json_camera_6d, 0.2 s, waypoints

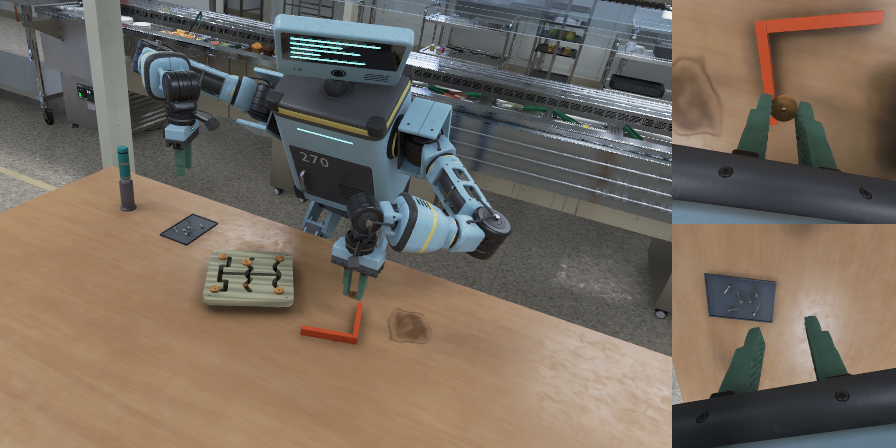R -387 -145 1350, -11 86 49, -9 49 -87, 38. L 40 156 1227, -10 86 50, -90 -29 32, 23. Base. Camera 838, 11 -86 -50
{"right": {"position": [-0.387, -0.145, 1.350], "rotation": [0.990, 0.136, -0.027, -0.090, 0.487, -0.869], "gripper": 0.038}, "left": {"position": [0.040, 0.156, 1.227], "rotation": [-0.424, 0.414, -0.805, -0.900, -0.291, 0.324], "gripper": 0.023}, "base": [0.000, 0.000, 0.000]}

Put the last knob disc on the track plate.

{"right": {"position": [-0.386, -0.145, 1.349], "rotation": [0.990, 0.136, -0.027, -0.090, 0.487, -0.869], "gripper": 0.038}, "left": {"position": [-0.009, 0.147, 1.233], "rotation": [-0.424, 0.411, -0.807, -0.899, -0.302, 0.318], "gripper": 0.013}, "base": [0.000, -0.001, 0.000]}
